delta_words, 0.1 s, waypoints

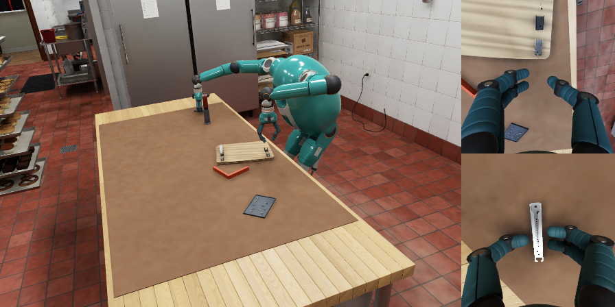R -294 906 2547, 0 100 -1, 4 -1 -100, 26, tips 0 -22 130, 12 21 131, -12 21 131. L 138 776 1694, 0 100 0, 100 0 7, 29, tips 0 24 145, 12 -22 146, -12 -23 146. Base. Camera 1669, -3 45 89, 100 7 0

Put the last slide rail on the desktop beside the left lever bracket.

R down 4 tipaway 0 open 1t500499500i500501500m500500500 L right 0 tipaway 0 open 1t500500500i500499500m500500500 B500500500
